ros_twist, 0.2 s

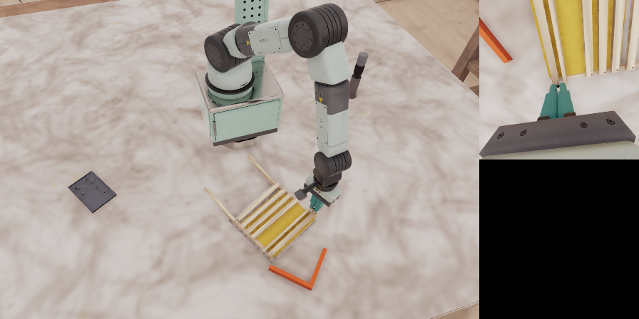R 432 116 69, -1 -2 -100, -90 -43 1, 6. Camera 901 -280 1010, -59 19 -78, 30 95 0

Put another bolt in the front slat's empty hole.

twist: {linear: {x: 0.003, y: 0.010, z: -0.025}, angular: {x: 0.00, y: 0.00, z: 0.00}}
gripper: {position: 0.005}
